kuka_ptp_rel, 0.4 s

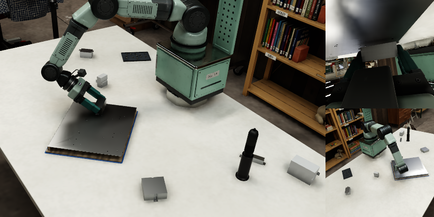R joints 22 75 5 72 17 84 17, 413 -86 818, -58 57 -58, -71 -71 0, 74. Camera 1040 1033 1687, -54 -62 -57, -78 62 7

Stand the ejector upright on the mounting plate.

PTP_REL {A1 -0.13, A2 0.49, A3 0.03, A4 -0.05, A5 0.07, A6 -0.45, A7 -0.04}
GRIP(63.9)
